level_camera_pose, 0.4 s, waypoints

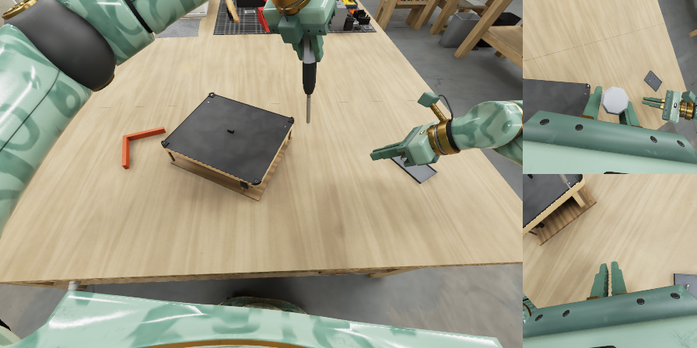R 300 409 328, -49 80 34, 70 12 70, 7. L 103 219 449, 42 85 31, 82 -20 -54, 28. Base. Camera 1275, 0 84 55, 100 0 0
R575602332451580534570512570007 L526555362542585531582480446028 B500500500

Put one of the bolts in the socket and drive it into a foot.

R598609338480597514587510549009 L524556371527587542584500446000
